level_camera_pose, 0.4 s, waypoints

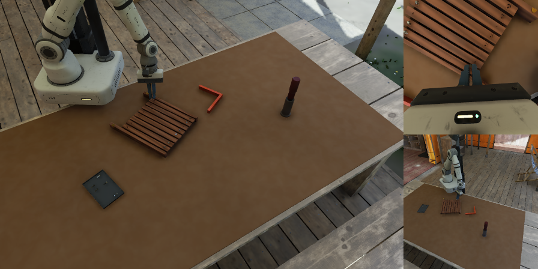R -223 1015 1036, 1 95 -31, -100 -1 -5, 6. Base. Camera 1849, 0 78 62, 100 -1 0
R444754509501595469400499495006 B500500500

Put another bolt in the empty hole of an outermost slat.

R444758514502593464400499492000
